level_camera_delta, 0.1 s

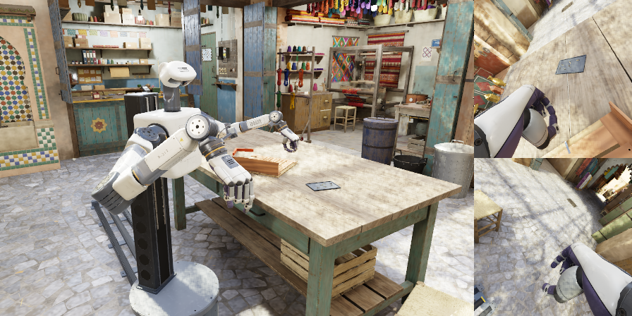R 0 357 777, 0 100 0, 78 0 -63, 21, tips 15 22 125, 15 72 125, 7 43 75, -10 40 66, -21 39 59. L 300 489 1770, 0 100 0, -84 0 54, 0, tips 17 -40 106, 19 -52 108, 6 -43 70, -10 -40 62, -21 -39 57. Base. Camera 609, 0 28 96, 100 1 0

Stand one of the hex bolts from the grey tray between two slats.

R500500500500500500499t500500500i500500500m500500500r500500500l500500500 L493513549500498500500t500498499i500502499m500500501r500500501l500500500 B500500500
